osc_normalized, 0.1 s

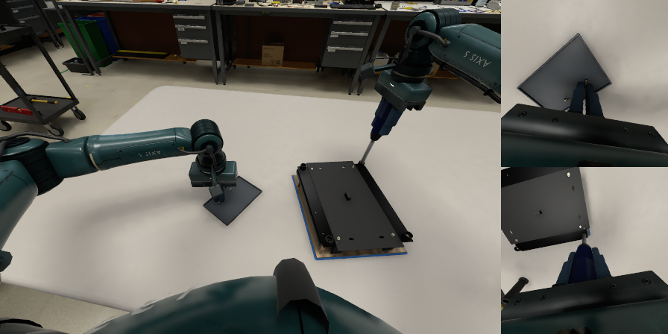R 605 -237 951, 0 -1 -100, 97 26 -1, 29. L 440 162 778, 2 -2 -100, -17 98 -2, 6. Base. Head 10 45. Camera 109 14 1248, 70 12 -71, 17 -98 0

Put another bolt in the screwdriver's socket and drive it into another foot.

[0.000, 0.000, 0.000, 0.000, 0.000, 0.000, 1.00, 0.000, 0.005, -0.011, 0.000, 0.000, 0.000, 0.85, 0.000, 0.000, 0.000, 0.000, 0.000]
